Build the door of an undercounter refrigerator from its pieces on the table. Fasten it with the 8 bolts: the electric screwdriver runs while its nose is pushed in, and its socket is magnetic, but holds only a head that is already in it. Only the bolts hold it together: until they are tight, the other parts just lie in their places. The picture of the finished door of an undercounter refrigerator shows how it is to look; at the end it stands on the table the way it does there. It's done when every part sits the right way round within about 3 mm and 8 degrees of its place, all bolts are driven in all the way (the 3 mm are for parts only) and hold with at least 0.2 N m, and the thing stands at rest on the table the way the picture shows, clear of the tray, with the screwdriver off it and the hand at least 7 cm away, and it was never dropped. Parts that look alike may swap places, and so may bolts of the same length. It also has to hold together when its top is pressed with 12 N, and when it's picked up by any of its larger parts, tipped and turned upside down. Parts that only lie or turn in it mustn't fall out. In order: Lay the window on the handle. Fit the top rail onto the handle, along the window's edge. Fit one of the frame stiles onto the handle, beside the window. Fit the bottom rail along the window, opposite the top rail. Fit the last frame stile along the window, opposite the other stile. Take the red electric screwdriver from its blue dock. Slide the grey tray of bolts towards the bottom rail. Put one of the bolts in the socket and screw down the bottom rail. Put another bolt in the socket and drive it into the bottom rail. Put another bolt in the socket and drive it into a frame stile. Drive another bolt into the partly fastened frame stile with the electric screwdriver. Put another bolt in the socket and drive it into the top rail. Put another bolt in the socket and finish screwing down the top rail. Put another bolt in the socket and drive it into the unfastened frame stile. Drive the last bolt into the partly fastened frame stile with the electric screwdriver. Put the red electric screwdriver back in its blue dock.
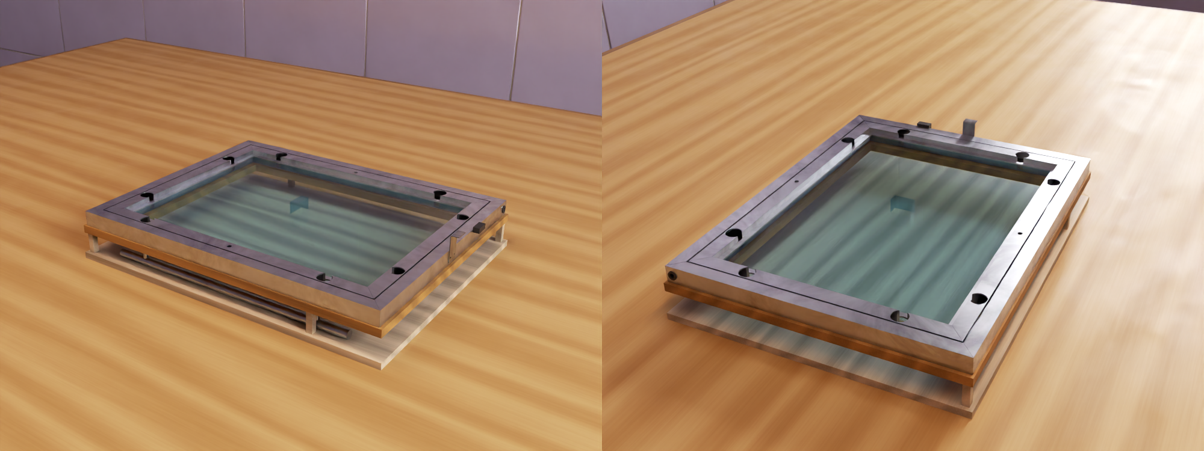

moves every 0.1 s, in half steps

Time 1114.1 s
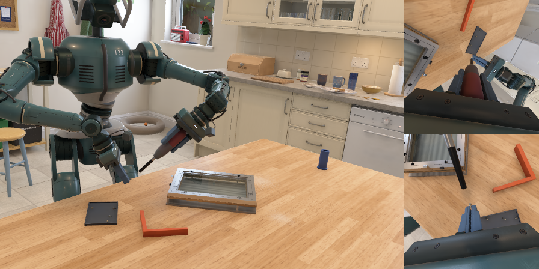C516 R443631553550586507515500401002e342570544 L473601556430571490435432466035e516558637

L477520489
L485514498
L494506500
hold
L501500501501500501500
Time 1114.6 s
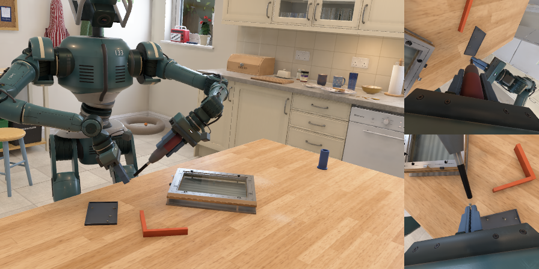C516 R443631553550586507515500401002e342570544 L471604555430571490436431466035e515560636

hold
hold
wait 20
L497500500
L493504501
L490508501
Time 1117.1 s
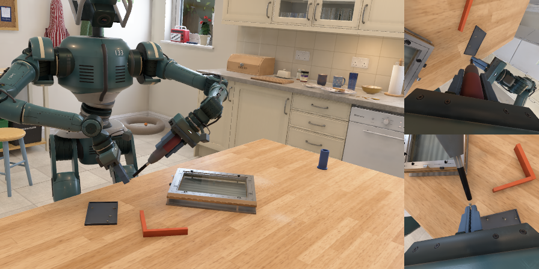C516 R443631553550586507515500401002e342570544 L470605555430570490436431466035e514561635

L491508502
R500498500 L493506501
L496504501
L497504500
L497502500
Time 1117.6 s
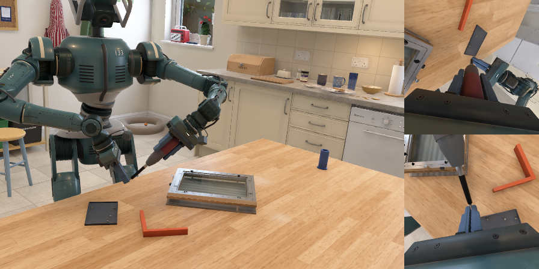C516 R443631553550586507515500401002e342570544 L468607555430570490436431466035e514562635

L497500500
L497500500
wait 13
L497498500
hold
L496498498
L496498498497502500500
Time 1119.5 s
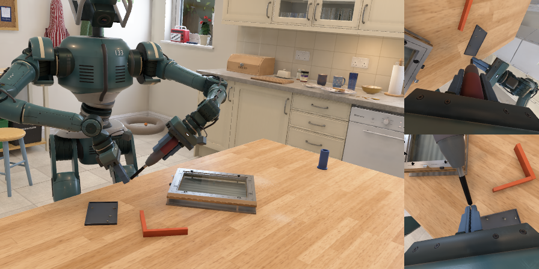C516 R443631553550587507515500401002e342570544 L468607555430571490436431466035e514562635

L497500500494506500500
L497502500489510499500
L497502500483516499500
L499502499479520497500
L499500499476524497500
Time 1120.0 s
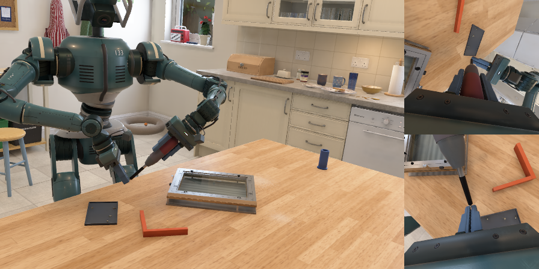C516 R443631552549587507515500401002e342570544 L468607555430570490432429481035e514563635

L497500500476524497500
L497500500475524496500
L497502500473526497500
L499502501473526497500
L499502501475526496500
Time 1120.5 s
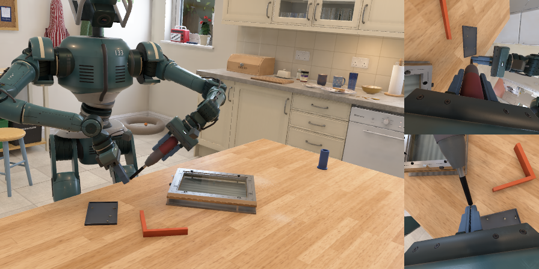C516 R443631552549587507515500401002e342570544 L468607555429570490429431513035e513565635

L499500501475526496500
L499500499473524497500e500500500
R500498500 L499500499473524497500
L497500500473526497500
L497502500475526496500
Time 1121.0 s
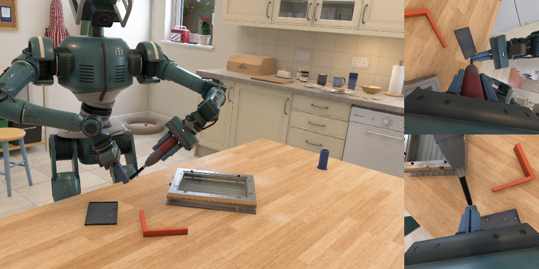C516 R443631552550587507515500401002e342570544 L467607555429570490434440545035e513565635

L500500500475524496500
L500500500473524497500
L500500500473524497500
L499500499476522497500
L499500499480520496500
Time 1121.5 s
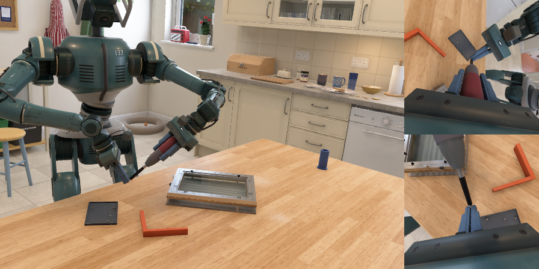C516 R443631552550587507515500401002e342570544 L467607555429570491446454570035e513567636

L499498499485516498500
L500498500489510499500
hold
L500498500497500500500
hold
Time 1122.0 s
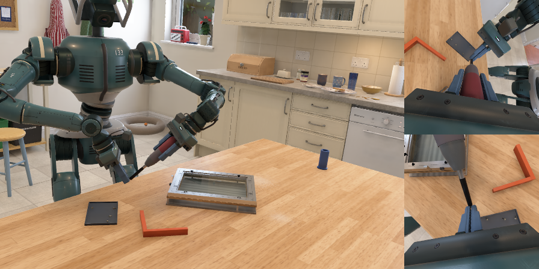C516 R443631552550586507515500401002e342570544 L467607555429570491451461578035e512568635

hold
hold
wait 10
R500502500500500500514
R500502500500500500508
hold
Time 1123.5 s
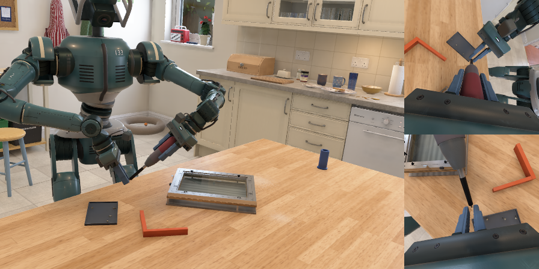C516 R443631552550586507515500401011e342570544 L467607555429570490451462578035e512568636

hold
L500498500
hold
hold
hold
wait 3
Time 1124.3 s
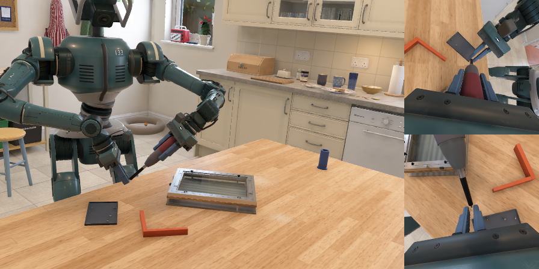C516 R443631552550586507515500401010e342570544 L467607555429570490451461578035e512568635

hold
hold
hold
hold
hold
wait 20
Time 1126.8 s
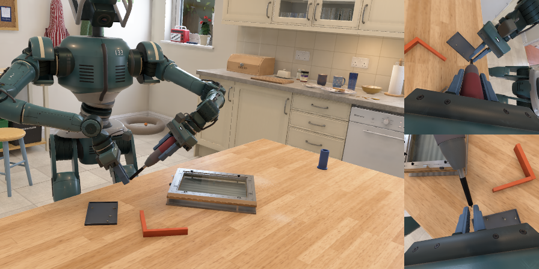C516 R443631552550586507515500401010e342570544 L467607555429570490451461578035e512568635

hold
hold
hold
hold
hold
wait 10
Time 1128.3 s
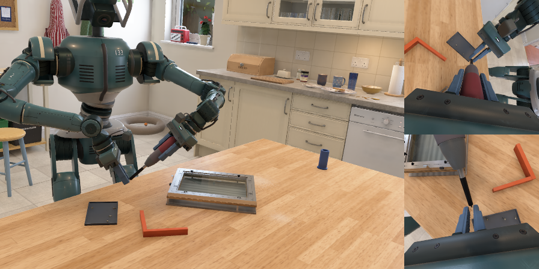C516 R443631552550586507515500401010e342570544 L467607555429570490451461578035e512568635

hold
hold
hold
hold
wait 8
R497502500 L503496500
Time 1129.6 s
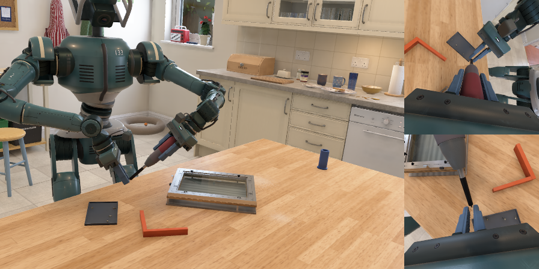C516 R443631552550586507515500401010e342570544 L467607555429570490451461578035e512568635

R490510498500502500500 L510490502
R483516496500506503500 L524484508500500497500
R481514493504516507500 L545484521502496493500
R479510492505524512500 L563488535504494486500e526472538
R478506490506530513500 L577494547506492479500
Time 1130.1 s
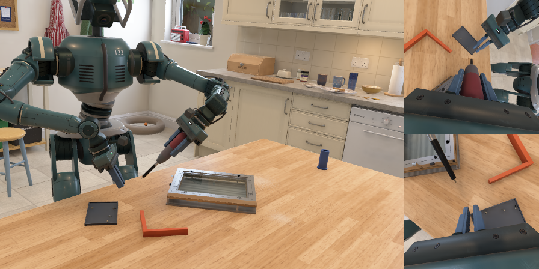C516 R439635551545589503501503400010e340571544 L478604560435576490446464576035e516564640

R475506490508532515500 L580496554507492475500
R474504489508534515500 L583494560507492475500
R472504490506534516500 L584492565508492476500
R474504491506534516500 L587492565507492475500
R474502491506534516500 L585494563507492475500e517470555
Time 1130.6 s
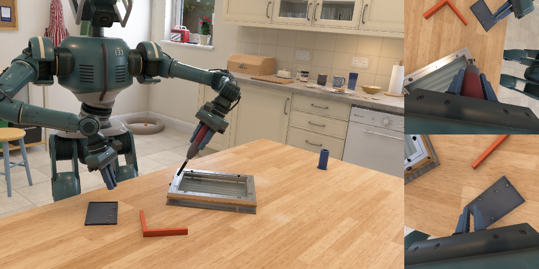C516 R432636548533594497470508405010e340570544 L500603576456589491433474569035e522558655

R474504491508534515500 L583492560507492475500
R474504491508534515500 L586490560509492474500
R474506491506534516500 L585492563509492474500
R474506491506534516500 L585494563507492475500
R475506493508534515500 L584494565507490475500
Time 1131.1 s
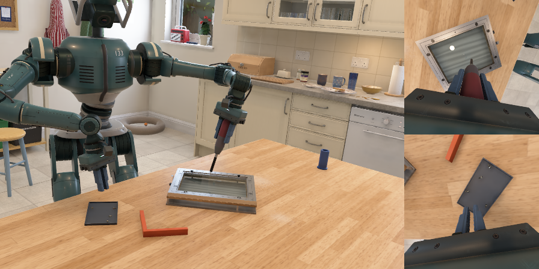C516 R425637546518598495441507420010e341571544 L523602592478597494423487562035e525552669

R473506494508534515500 L581494562507490475500
R473506494506534516500e507494499 L580494560508492476500
R473504494506532516500 L573498555507494478500
R475506493508532515500 L557508543505494482500
R475514493506530513500 L537518526504496489500
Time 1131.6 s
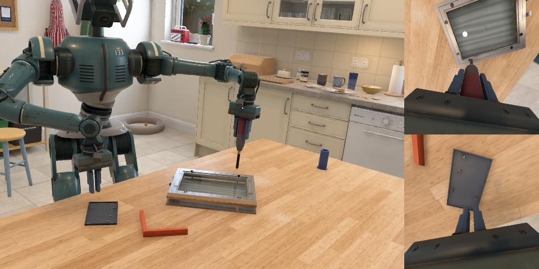C516 R418639544504600499419502441010e342570544 L541603606498600499417499556035e524550679

R480526496504522510500 L516520509
R487534498502514506500 L504518502
R496534498
R499526499
R500514500
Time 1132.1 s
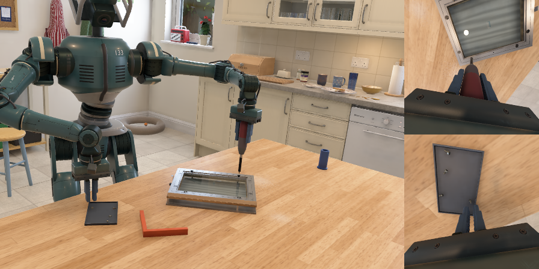C516 R416646544500600500414500449010e343573545 L543606606499600500417499556035e524551680

R500504500500500500500
hold
L500498500501500499500
hold
hold
hold
